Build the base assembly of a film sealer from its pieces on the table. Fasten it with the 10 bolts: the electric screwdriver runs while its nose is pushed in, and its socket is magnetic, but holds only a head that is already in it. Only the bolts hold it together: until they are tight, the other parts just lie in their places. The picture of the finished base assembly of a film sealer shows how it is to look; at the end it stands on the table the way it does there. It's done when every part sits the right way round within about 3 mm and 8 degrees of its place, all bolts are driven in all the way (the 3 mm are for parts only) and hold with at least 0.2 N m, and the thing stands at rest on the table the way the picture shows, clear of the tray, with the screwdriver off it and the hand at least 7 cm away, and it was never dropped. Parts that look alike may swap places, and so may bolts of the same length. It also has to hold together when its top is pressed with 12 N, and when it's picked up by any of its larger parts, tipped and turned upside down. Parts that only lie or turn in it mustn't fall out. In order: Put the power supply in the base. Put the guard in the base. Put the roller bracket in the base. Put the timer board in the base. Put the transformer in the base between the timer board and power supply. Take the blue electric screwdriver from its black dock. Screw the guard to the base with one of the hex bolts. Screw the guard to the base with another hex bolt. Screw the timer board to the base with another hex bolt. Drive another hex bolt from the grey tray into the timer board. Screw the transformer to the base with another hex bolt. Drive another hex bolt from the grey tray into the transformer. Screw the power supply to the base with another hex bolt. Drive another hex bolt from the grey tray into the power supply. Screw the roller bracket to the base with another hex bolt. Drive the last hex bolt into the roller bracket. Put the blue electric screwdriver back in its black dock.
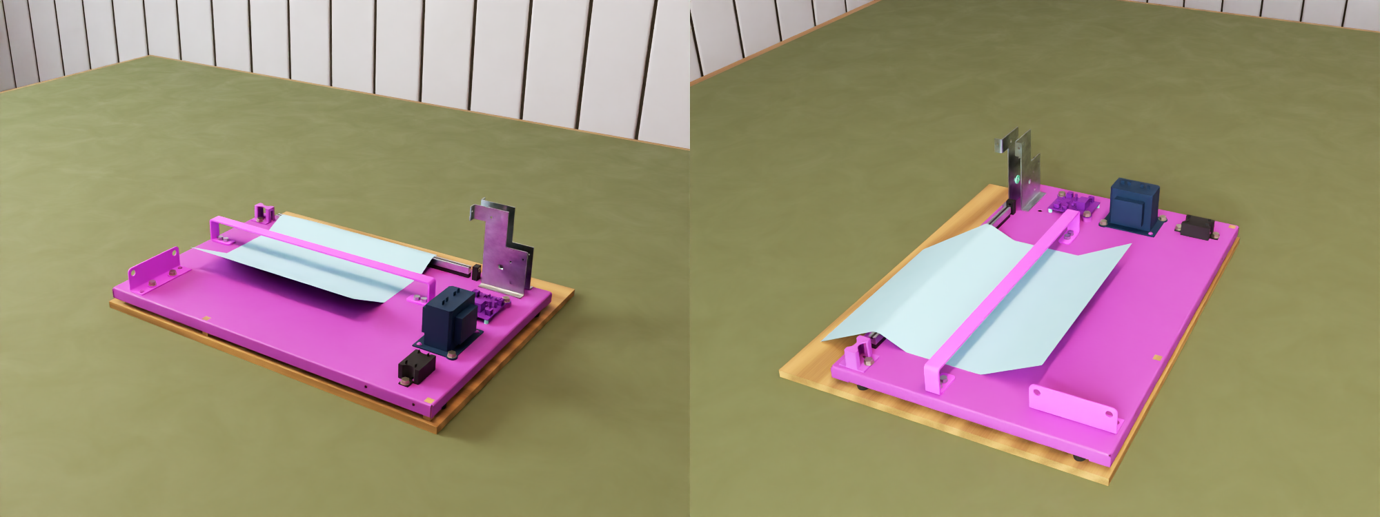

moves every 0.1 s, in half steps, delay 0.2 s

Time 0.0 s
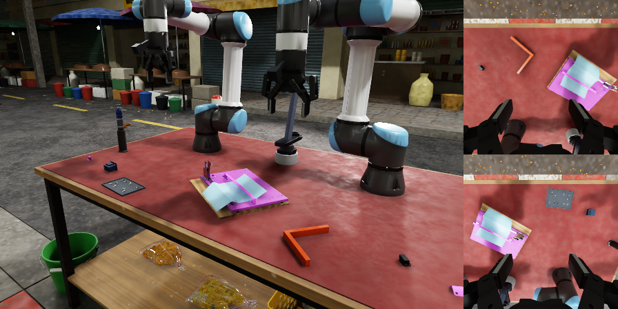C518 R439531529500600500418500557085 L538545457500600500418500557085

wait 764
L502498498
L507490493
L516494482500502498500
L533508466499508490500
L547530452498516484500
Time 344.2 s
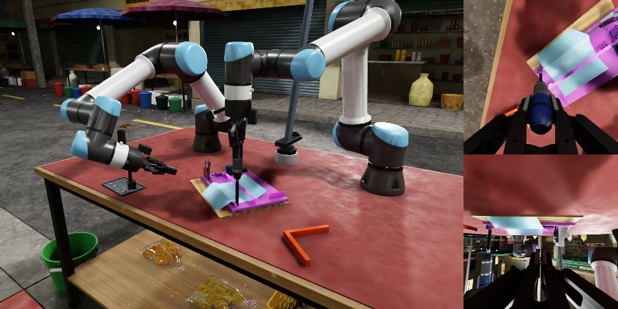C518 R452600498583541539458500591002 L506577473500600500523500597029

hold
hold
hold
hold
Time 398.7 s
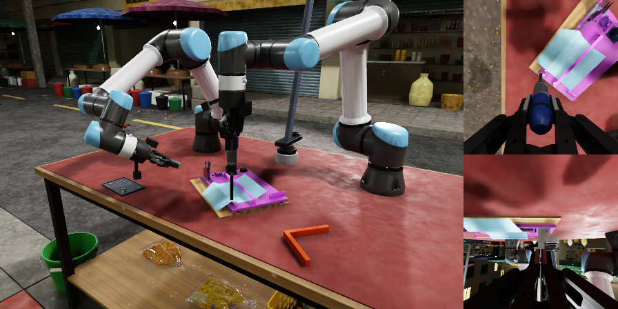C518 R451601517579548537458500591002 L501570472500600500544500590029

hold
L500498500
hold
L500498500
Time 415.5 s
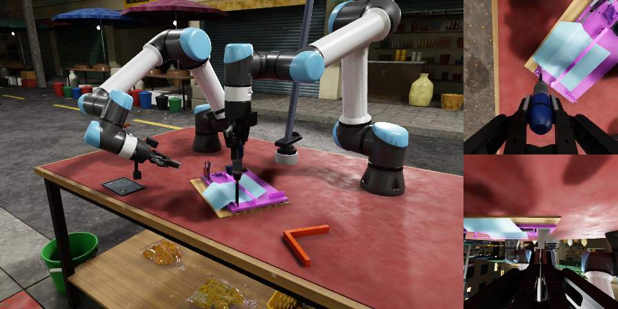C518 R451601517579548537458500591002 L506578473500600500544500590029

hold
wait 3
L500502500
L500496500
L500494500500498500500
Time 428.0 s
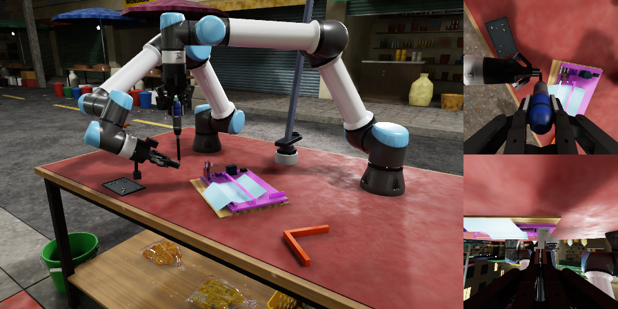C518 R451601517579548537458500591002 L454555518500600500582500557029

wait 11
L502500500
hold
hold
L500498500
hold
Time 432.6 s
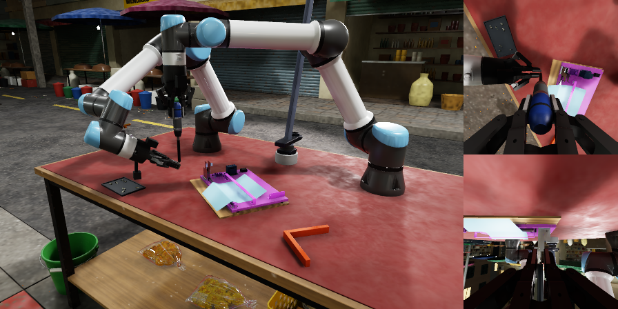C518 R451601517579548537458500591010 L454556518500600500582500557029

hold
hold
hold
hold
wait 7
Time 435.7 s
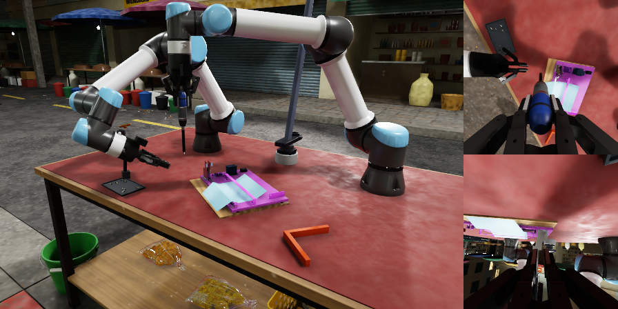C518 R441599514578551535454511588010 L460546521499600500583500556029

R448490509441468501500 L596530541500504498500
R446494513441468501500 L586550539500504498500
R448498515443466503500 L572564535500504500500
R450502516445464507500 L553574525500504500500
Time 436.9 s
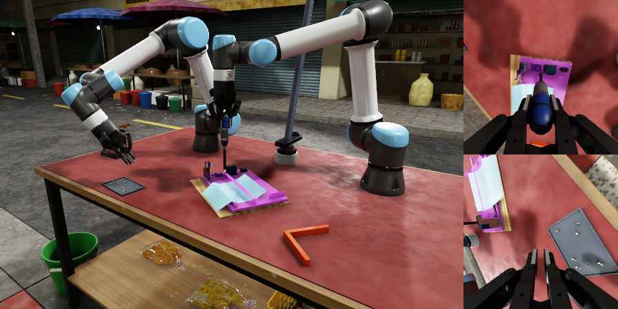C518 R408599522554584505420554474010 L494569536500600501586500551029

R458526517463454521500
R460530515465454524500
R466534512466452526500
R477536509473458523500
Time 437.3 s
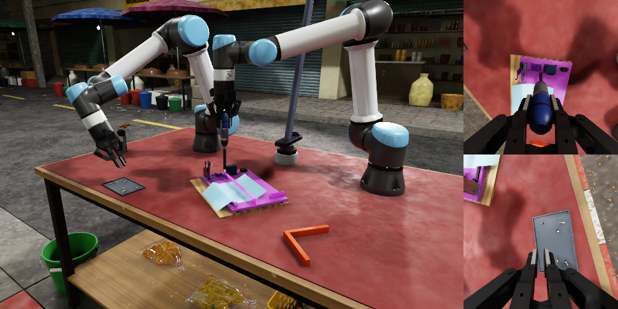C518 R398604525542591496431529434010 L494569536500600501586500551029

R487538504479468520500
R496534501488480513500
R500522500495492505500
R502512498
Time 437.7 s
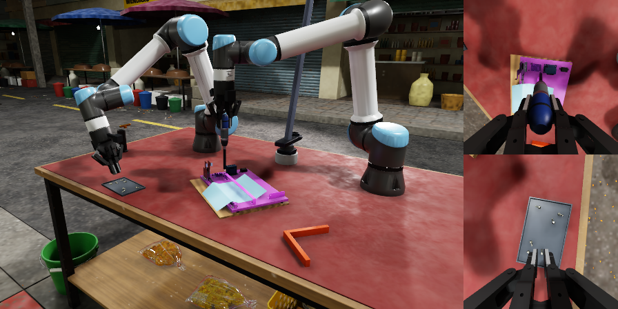C518 R392612527530595487453503412010 L494569536500600501586500551029

hold
hold
hold
hold
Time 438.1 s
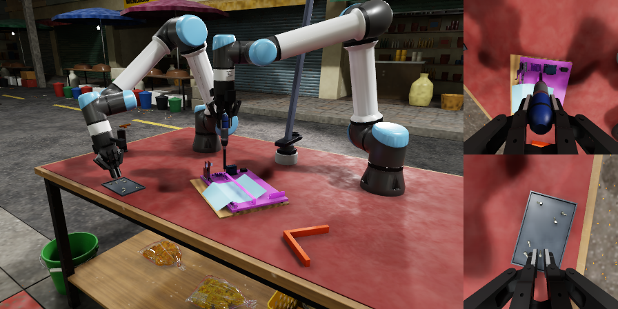C518 R392615527528595486456500410010 L494569536500600501586500551029

hold
hold
hold
hold
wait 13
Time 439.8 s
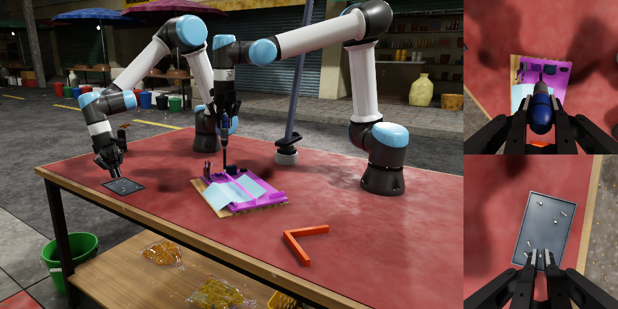C518 R392615527528595486456500410010 L494569536500600501586500551029

hold
hold
hold
hold
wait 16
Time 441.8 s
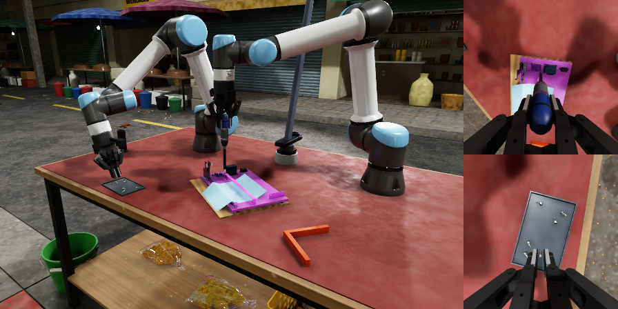C518 R392615527528595486456500410010 L494569536500600501586500551029

hold
hold
hold
hold
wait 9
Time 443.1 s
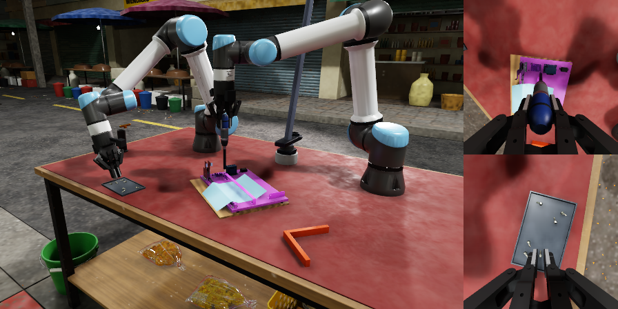C518 R392615527528595486456500410010 L494569536500600501586500551029

hold
hold
hold
hold
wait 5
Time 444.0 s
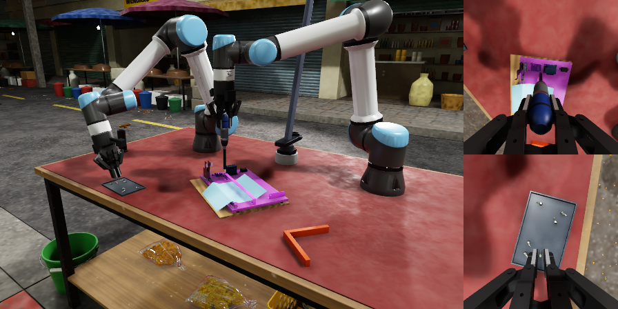C518 R392615527528595486456500410010 L494569536500600501586500551029

hold
hold
hold
hold
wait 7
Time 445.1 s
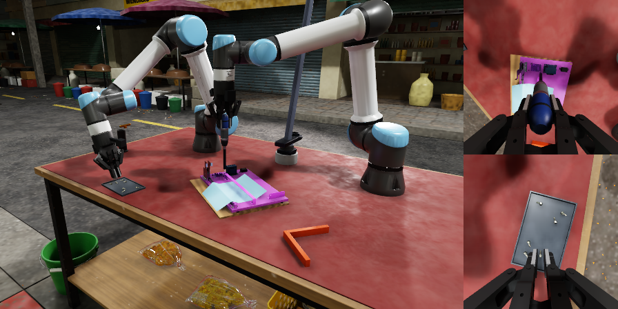C518 R392615527528595486456500410010 L494569536500600501586500551029

hold
hold
hold
hold
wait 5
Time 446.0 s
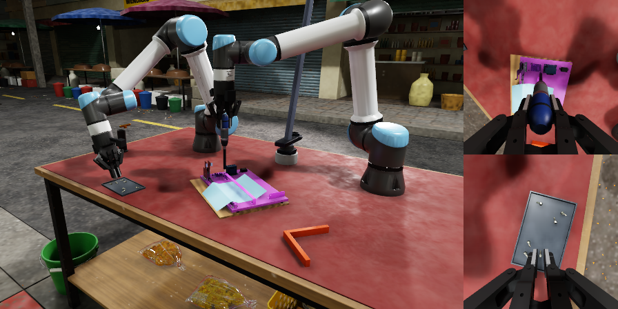C518 R392615527528595486456500410010 L494569536500600501586500551029

hold
hold
hold
hold
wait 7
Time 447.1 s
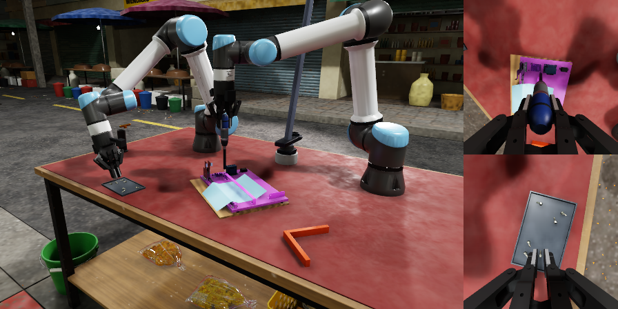C518 R392615527528595486456500410010 L494569536500600501586500551029

hold
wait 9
R500502500
R500504500 L498500502
R502506500 L496504501
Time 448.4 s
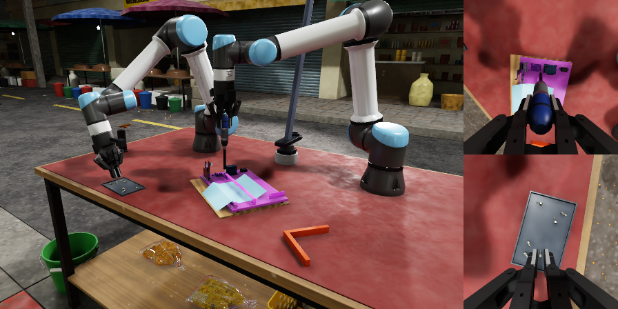C518 R392615527528595486456500410010 L494569536500600501586500551029

R504510501500502500500 L496510501
R504514499 L498512500
R504516497500502500500 L498512500
R504516497 L498508500
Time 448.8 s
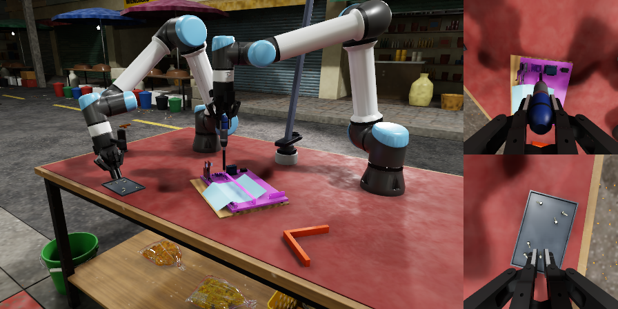C518 R393616527528595486456500410010 L493571536500600501586499551029

R504512499 L500506500
R502508500
L500502500
R500504500
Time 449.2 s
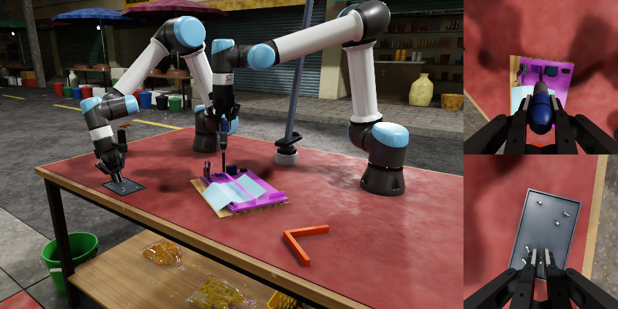C518 R394620526528595486455500411010 L493573536500600501586500551029

hold
R502504500
hold
L500498500
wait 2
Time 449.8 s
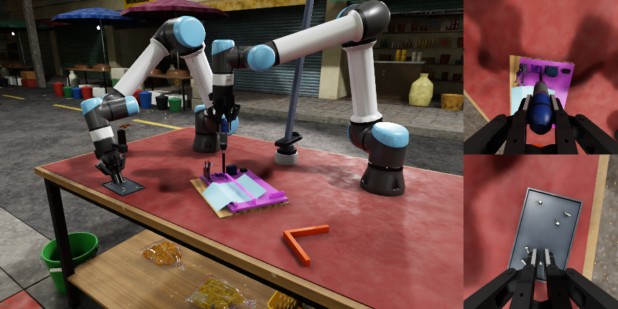C518 R394620526528595486455500411010 L493573536500600501586500551029

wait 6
R502504500500500500495 L500500500
R502504500500500500495 L500504502
R502504500500500500495 L500504502
R500498500 L500502500
hold
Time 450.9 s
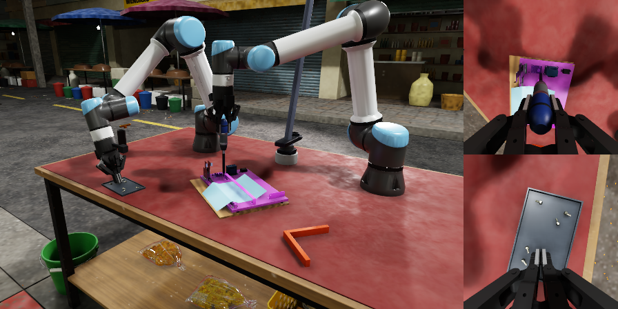C518 R394620526527595486455500411002 L493574536500600501586499551029

R500504500
hold
hold
hold
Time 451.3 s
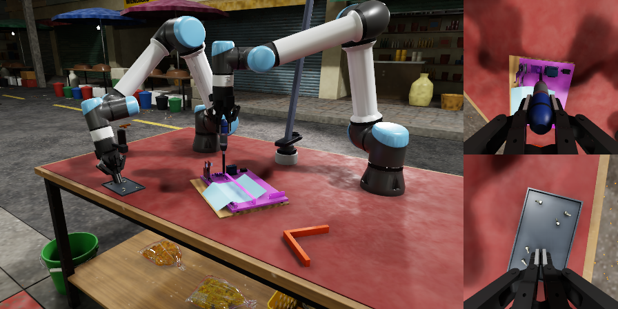C518 R394620526527595486455500411002 L493574536500600501586500551029

hold
hold
hold
hold
hold
hold
hold
hold
hold
L500500500
L498504500
L498504500
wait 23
R500500500
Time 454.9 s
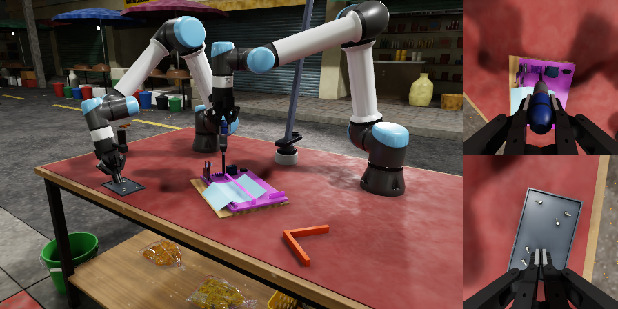C518 R394620526527595486455500411002 L493575536500600501586499551029

R500494500 L500500500
R500482500 L500504500
R500468498 L500508500
R504460497507512493500 L500510500
R514458498518530482500 L500510500500500502500
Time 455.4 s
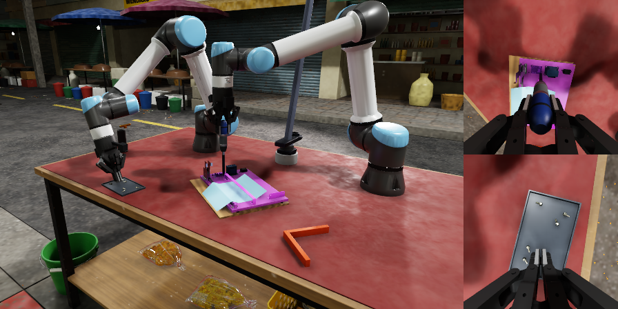C518 R394618526527595486455500411002 L493575536500600501586499551029

R525460497525540477500
R531464492529544478500 L500506500
R540468489533548476500
R544474488537548477500
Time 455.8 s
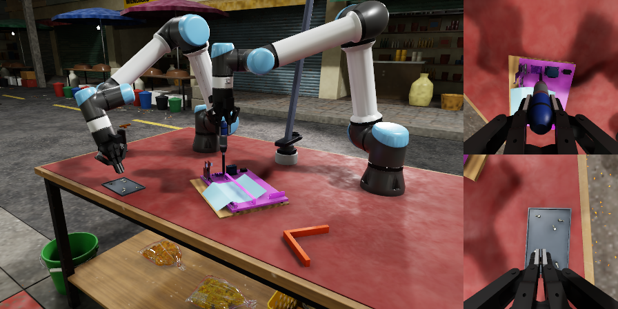C518 R398609526536593491437518425002 L493576536500600501586499551029

R548476488539546479500
R550480488541544481500
R552484489543544481500
R552486489544542484500
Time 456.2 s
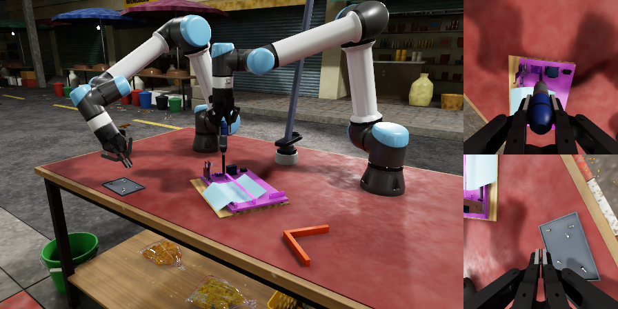C518 R408603523549587501420545460002 L493576536500600501586499551029

R552488491546542486500
R551490492548542486500
R549492492550540488500
R552492489552538491500
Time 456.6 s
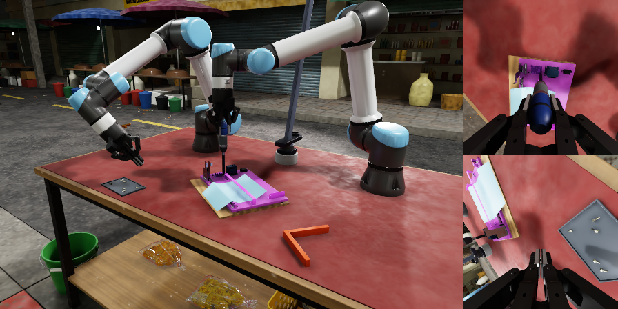C518 R419600521560579511420560505002 L493576536500600501586499551029

R552494487551536492500
R554496491553536495500
R553498495557534497500
R549498494557532497500
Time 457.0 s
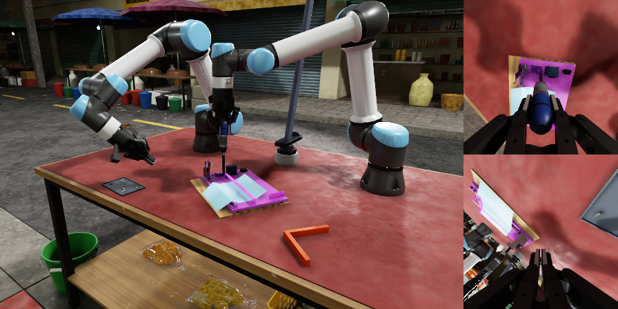C518 R430598518569569522431553550002 L493576536500600501586499551029

R551502492557530499500
R551504494558528501500
R549508496552524503500
R540514501540518503500
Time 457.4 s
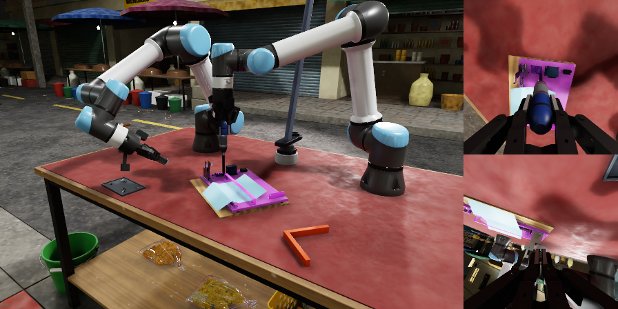C518 R442598517575557532448524582002 L493576536500600501586500551029

R530512502524512501500
R518508500
R508504501
hold
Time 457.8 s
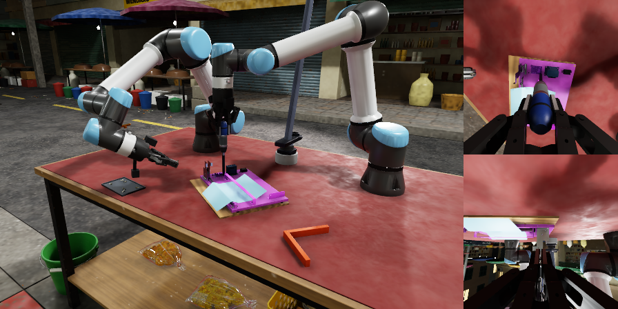C518 R450601517579550536458500591002 L493576536500600501586499551029

R500500500500500500500
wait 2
R500500500 L500502500
L500498500
L500496500500498502500
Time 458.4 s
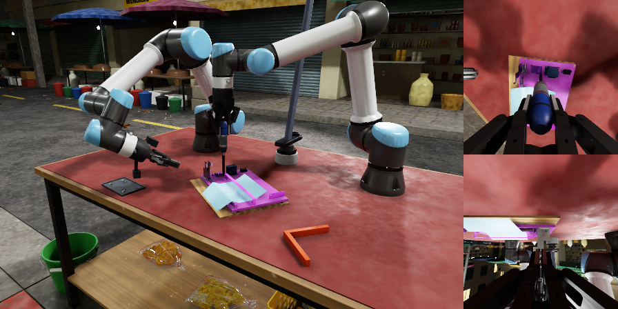C518 R451601517579550536458500591002 L493576536500600501586499551029

L498494500500494500500
L498492498500492500500
L500492500500490502500
L500490500500490502500
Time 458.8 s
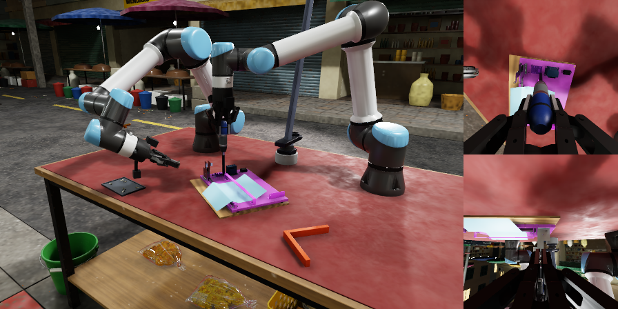C518 R451601517579550536458500591002 L493575536500600501585499553029

L502488500
L504484501
L504482501
L502478500
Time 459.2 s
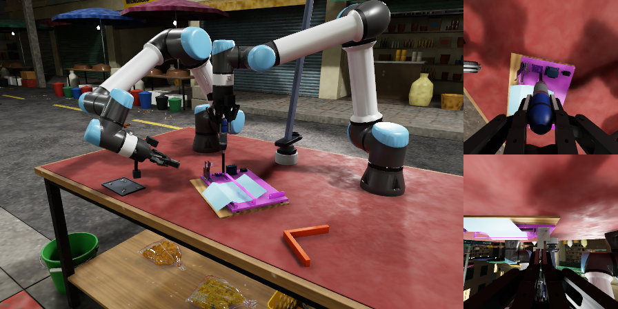C518 R451601517579550536458500591002 L493573536499600501582500558029

L502476500
L500476500
L498478500
L500484500
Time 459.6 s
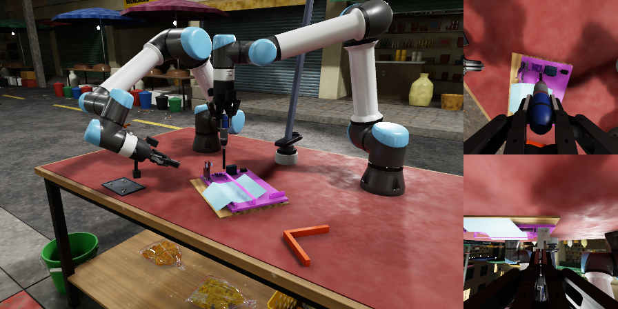C518 R451601517579550536458500591002 L493569536499600501582500558029

hold
hold
hold
hold
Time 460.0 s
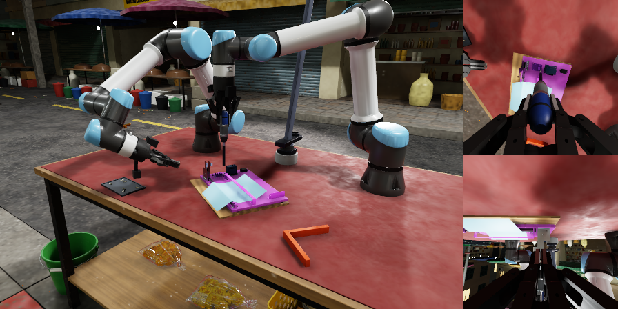C518 R451601517579550536458500591002 L493566536500600501582500558029

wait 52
L498488502
L496476499
L491462495500496500500
L483450490500490500500
L468434486500484498500
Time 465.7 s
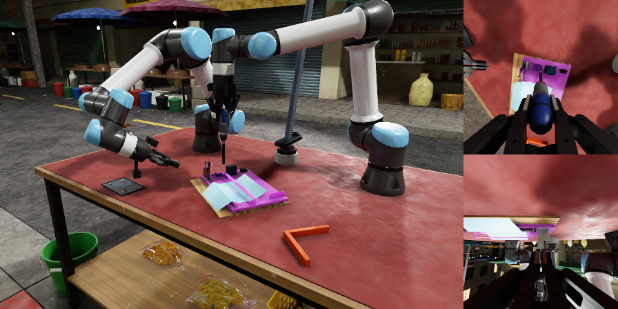C518 R451601517579550536458500591002 L493564536499600501582500558029

L452426480500482498500
L437430470500482500500
L428442465500482500500
L418454461500480500500
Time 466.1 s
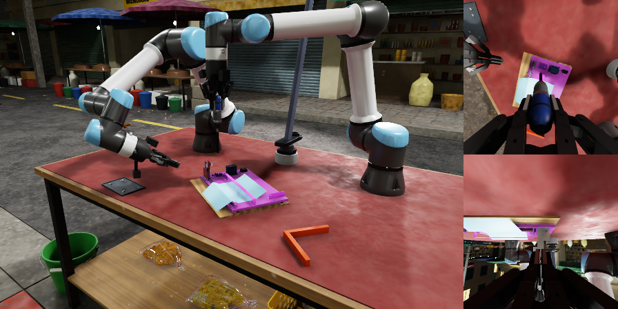C518 R451601517579550536458500591002 L486550533500600500575500566029

L412464462500480500500
L412484462502482500500
L418506467502482500500
L435530475500484502500
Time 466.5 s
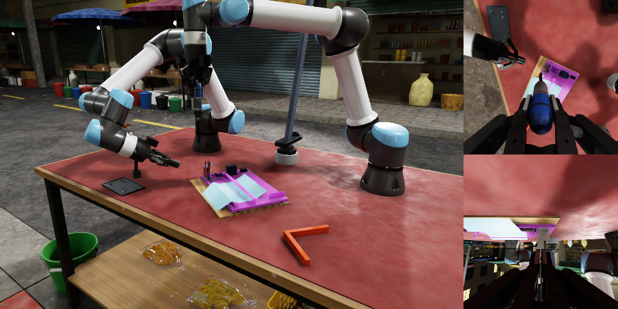C518 R451601517579550536458500591002 L469539525500600500565500576029

L458546484500488502500
L479542493500494502500
R500500500 L492530497
L498512500
